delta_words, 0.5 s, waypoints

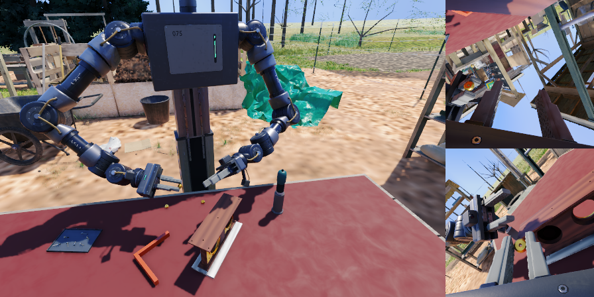R -167 468 597, 98 10 -17, -20 54 -82, 17. L -50 444 582, -71 9 -70, 50 -64 -58, 44. Base. Camera 665, -1 48 88, 100 2 0

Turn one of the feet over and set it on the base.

R right 63 up 45 near 29 tipaway 5 tipright 12 close 16 L right 0 B500500500
